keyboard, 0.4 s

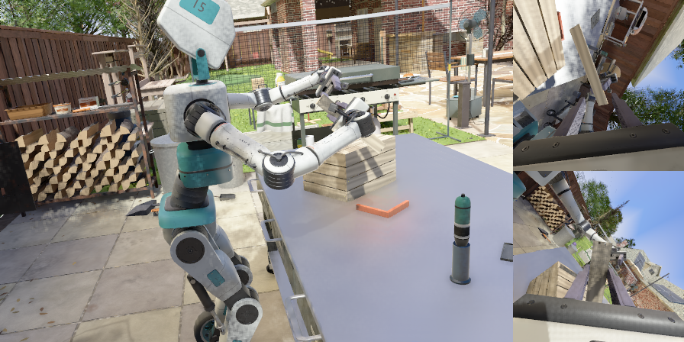R 249 267 1498, -14 -1 99, 69 -72 9, 42. L 268 234 1656, -6 22 -97, 54 -81 -22, 62. Base. Camera 1380, -3 29 96, 99 11 0

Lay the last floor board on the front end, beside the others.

R> a3 r24 w68 i16 e1 l8 x10
